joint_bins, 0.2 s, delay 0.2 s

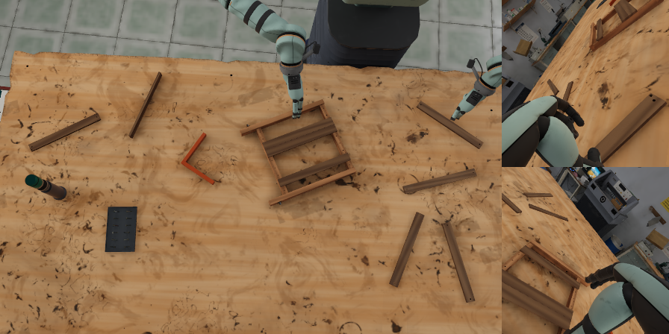R joints 60 97 -43 132 92 -72 72, 452 -281 231, 0 0 -100, 99 17 0, 81, tips 13 -10 103, 18 89 104, 3 90 105. L joints 42 95 -60 132 59 -37 48, 399 278 72, 0 0 -100, -84 54 -1, 22, tips 13 -15 91, 13 -63 91, 5 -36 62. Torso joints 206. Base. Camera 984 -394 1466, -25 -1 -97, -5 100 1

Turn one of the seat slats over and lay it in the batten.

128 128 128 128 128 128 128 255 128 128 128 128 128 128 128 128 128 126 130 127 127 127 132 124 70 128 128 128 128 128 128 128 128 128 128 128 128 128
